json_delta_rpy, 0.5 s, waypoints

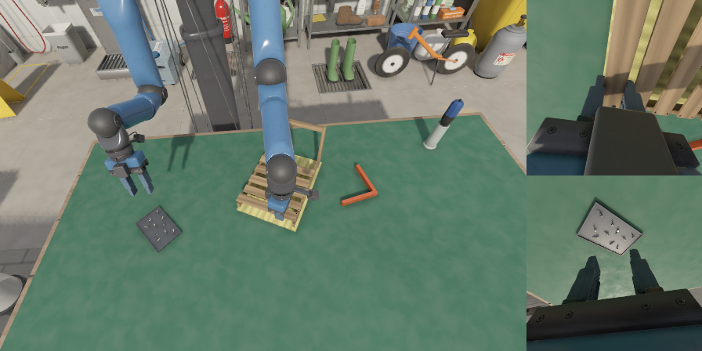R 497 -300 157, 34 0 -94, 20 98 8, 44. L 651 105 72, 0 0 -100, -78 62 0, 29. Base. Camera 1011 0 802, -57 9 -81, 25 97 -6

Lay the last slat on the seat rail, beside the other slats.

{"right": {"position": {"x": 0.0, "y": -0.2, "z": 0.0}, "rotation": {"roll": 0.1, "pitch": -0.1, "yaw": -0.1}}, "left": {"position": {"x": 0.2, "y": -0.4, "z": -6.1}, "rotation": {"roll": -0.1, "pitch": 0.1, "yaw": 0.5}, "grip": 0.00}, "base": {"forward": 0.0, "left": -0.1, "turn_left": 0.0}}
